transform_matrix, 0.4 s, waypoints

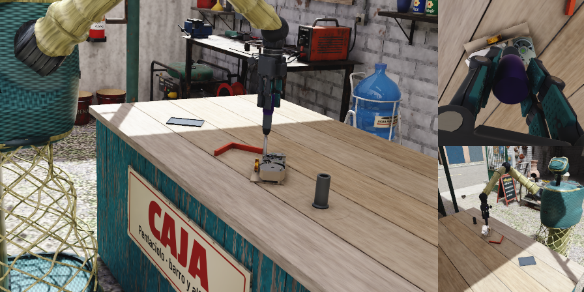R 760 -352 231, 0 0 -100, 89 46 0, 35. Base. Camera -15 -1999 643, 33 89 -30, 94 -33 6
matrix: -0.459 0.889 0.001 0.760 0.889 0.459 -0.002 -0.352 -0.002 0.000 -1.000 0.231; gripper: 0.035
base: 0.000 0.000 0.000

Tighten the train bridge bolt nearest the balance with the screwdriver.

matrix: -0.458 0.889 0.005 0.760 0.889 0.458 -0.004 -0.352 -0.006 0.003 -1.000 0.228; gripper: 0.025
